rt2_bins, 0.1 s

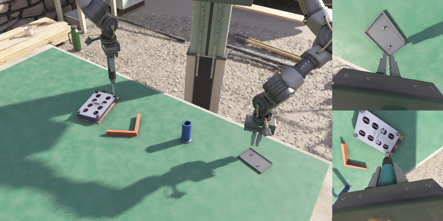R 272 -390 200, 0 0 -100, -79 -61 0, 33. L 443 284 60, 0 0 -100, 0 -100 0, 8. Base. Camera 1385 147 926, -76 -19 -63, -25 97 2

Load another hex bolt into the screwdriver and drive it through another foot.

0 128 128 132 128 128 128 255 128 128 128 128 128 128 234 128 128 128
